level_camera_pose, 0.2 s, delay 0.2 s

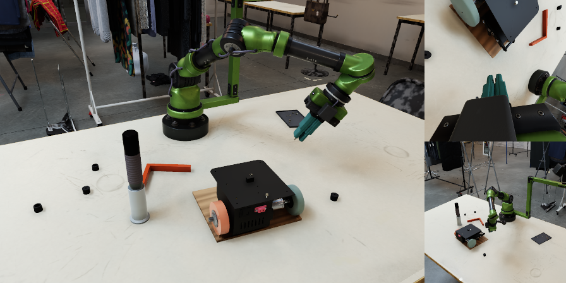R 245 408 781, -52 85 5, -84 -52 13, 6. Camera 557, 1 49 87, 100 -2 0
R561602445448585505416448513006

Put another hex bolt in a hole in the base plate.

R549602426466590527409462514000
